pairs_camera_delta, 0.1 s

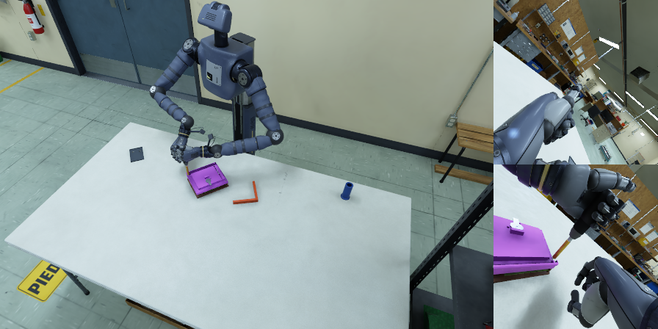R -365 -18 1713, -9 84 54, -31 49 -81, 1, tips 17 35 107, 18 59 108, 6 43 74, -10 40 66, -21 39 60. L -373 -93 1563, -87 -39 29, 48 -59 64, 0, tips 65 -95 80, 22 -32 66, 5 -29 62, -11 -29 63, -28 -38 71. Base. Camera 2042, 0 -70 -71

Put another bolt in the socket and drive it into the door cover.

R: position x=+0 y=+0 z=+0 thumb thumb_x=+0 thumb_y=+0 thumb_z=-1 index index_x=+0 index_y=+0 index_z=+0 middle middle_x=+0 middle_y=+0 middle_z=+0 ring ring_x=+0 ring_y=+0 ring_z=+0 little little_x=+0 little_y=+0 little_z=+0 | L: position x=+0 y=+2 z=+4 rotation rx=-0.2 ry=+0.2 rz=-0.2 thumb thumb_x=-2 thumb_y=-1 thumb_z=+0 index index_x=+0 index_y=-3 index_z=-3 middle middle_x=+1 middle_y=-4 middle_z=-4 ring ring_x=+0 ring_y=-1 ring_z=-5 little little_x=+0 little_y=+0 little_z=-2 | base forward=+0 left=+0 turn_left=+0.0
